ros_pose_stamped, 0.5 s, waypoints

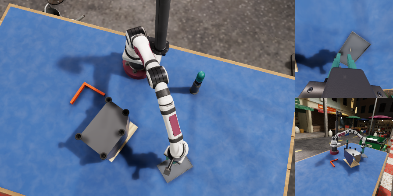R 443 294 66, 10 -2 -99, 26 96 1, 22. Camera 560 228 1307, -29 -10 -95, -29 96 -1
pose: {position: {x: 0.4433, y: 0.2939, z: 0.0658}, orientation: {x: 0.133, y: 0.990, z: -0.003, w: 0.053}}
gripper: {position: 0.0217}

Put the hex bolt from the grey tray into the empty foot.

pose: {position: {x: 0.4557, y: 0.3232, z: 0.0287}, orientation: {x: -0.035, y: 0.999, z: 0.009, w: 0.014}}
